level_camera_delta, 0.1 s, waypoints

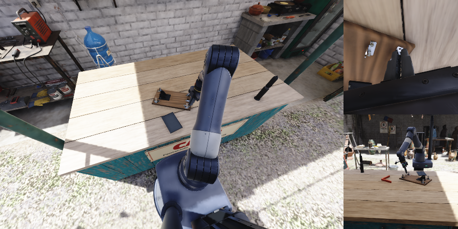R 144 663 558, -27 95 -15, 48 0 -88, 5. Base. Camera 1469, 0 82 57, 100 0 0

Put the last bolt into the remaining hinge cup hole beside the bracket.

R500502500500500499495 B500500500
